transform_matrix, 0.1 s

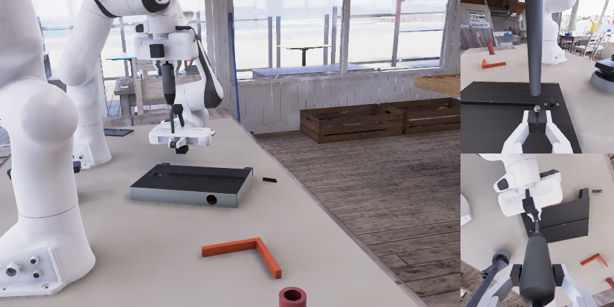R 343 69 338, 2 2 -100, 77 -64 0, 38. L 346 78 113, -42 -90 -11, -91 42 0, 2. Camera 260 -1189 486, 19 93 -31, 98 -21 -4
right matrix: 0.639 0.769 0.020 0.343 0.769 -0.639 0.017 0.069 0.026 0.004 -1.000 0.338; gripper: 0.038
left matrix: -0.041 -0.908 -0.418 0.346 -0.099 0.420 -0.902 0.078 0.994 0.004 -0.107 0.113; gripper: 0.002

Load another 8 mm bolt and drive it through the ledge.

right matrix: 0.638 0.769 0.021 0.344 0.769 -0.639 0.020 0.069 0.029 0.004 -1.000 0.332; gripper: 0.000
left matrix: -0.043 -0.908 -0.418 0.346 -0.100 0.420 -0.902 0.078 0.994 0.003 -0.109 0.113; gripper: 0.004
